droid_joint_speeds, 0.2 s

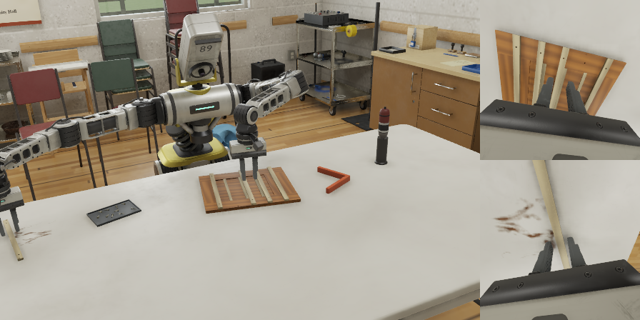R joints 92 75 -92 31 -90 91 -55, 339 -719 21, 0 0 -100, 18 -98 0, 30. L joints 110 12 -106 80 -68 83 51, 472 18 85, 1 1 -100, -23 -97 -1, 26. Torso joints 231. Base. Camera 1743 -518 734, -85 34 -39, 39 92 -5

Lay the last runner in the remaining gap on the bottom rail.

[-0.12, -0.02, 0.00, -0.03, 0.08, -0.08, -0.01, 0.73, 0.10, -0.01, 0.08, -0.06, 0.08, 0.13, -0.03, 0.76, 0.000, 0.000, 0.000, 0.00]
